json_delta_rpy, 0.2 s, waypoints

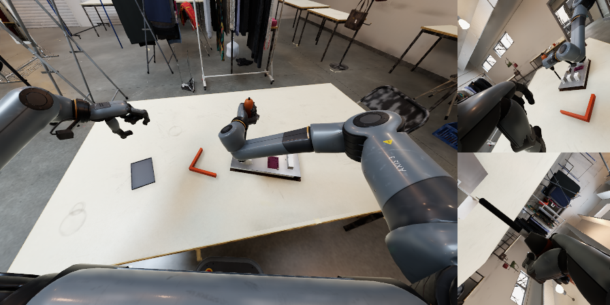R 677 -108 216, 49 -87 -3, 87 49 -2, 0, tips 38 58 105, 24 37 70, 6 36 69, -13 33 63. L 522 333 243, 22 -26 -94, -61 72 -34, 27, tips 17 -16 108, 27 -77 109, 6 -44 75, -13 -41 66. Base. Camera 127 3 602, 64 2 -77, 4 -100 0

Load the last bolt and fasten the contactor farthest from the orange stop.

{"right": {"position": {"x": -0.8, "y": 0.1, "z": -17.2}, "rotation": {"roll": 0.0, "pitch": 0.1, "yaw": 0.1}, "thumb": {"thumb_x": -0.7, "thumb_y": 2.1, "thumb_z": -1.1}, "index": {"index_x": -2.0, "index_y": 9.0, "index_z": -14.0}, "middle": {"middle_x": 3.0, "middle_y": 9.0, "middle_z": -11.0}, "ring": {"ring_x": 2.0, "ring_y": 11.0, "ring_z": -9.0}}, "left": {"position": {"x": -0.8, "y": -0.9, "z": 0.8}, "rotation": {"roll": -0.1, "pitch": 0.0, "yaw": -0.1}, "thumb": {"thumb_x": 0.0, "thumb_y": 0.1, "thumb_z": 0.0}, "index": {"index_x": -0.2, "index_y": 0.0, "index_z": -0.1}, "middle": {"middle_x": 0.0, "middle_y": -0.1, "middle_z": -0.3}, "ring": {"ring_x": -0.1, "ring_y": -0.1, "ring_z": -0.2}}, "base": {"forward": 0.0, "left": 0.1, "turn_left": 0.0}}
